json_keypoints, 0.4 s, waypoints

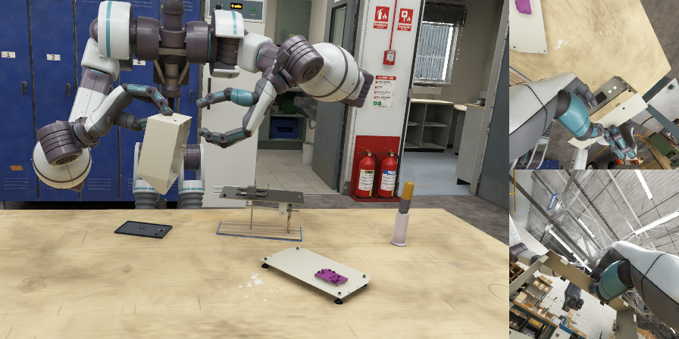R 664 -24 390, 27 95 -14, -6 16 99, 0, tips 22 49 152, 30 65 154, 6 66 153. L 694 70 390, -25 -96 -14, -14 -11 98, 44, tips 21 -26 153, 29 -90 155, 6 -90 155. Base. Camera 1734 -21 532, -95 19 -24, 18 98 6
{"right": {"points": [630.9, -138.3, 407.2, 664.1, -25.6, 380.6, 662.9, -22.4, 400.3], "thumb": [21.5, 49.5, 151.8], "index": [30.3, 64.6, 153.9], "middle": [6.2, 66.1, 152.5]}, "left": {"points": [723.9, 185.0, 407.1, 689.3, 66.7, 421.9, 698.2, 73.5, 358.9], "thumb": [21.4, -25.7, 153.4], "index": [29.5, -90.0, 154.7], "middle": [6.0, -90.0, 154.6]}, "base": [0.0, 0.0, 0.000]}

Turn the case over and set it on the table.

{"right": {"points": [630.5, -138.4, 408.2, 663.7, -25.7, 381.6, 662.5, -22.5, 401.4], "thumb": [23.4, 64.3, 146.3], "index": [29.1, 55.4, 150.0], "middle": [6.0, 64.5, 151.3]}, "left": {"points": [723.5, 185.1, 407.4, 688.9, 66.7, 422.2, 697.8, 73.5, 359.2], "thumb": [21.5, -25.7, 153.4], "index": [29.4, -90.2, 154.7], "middle": [6.0, -90.1, 154.7]}}
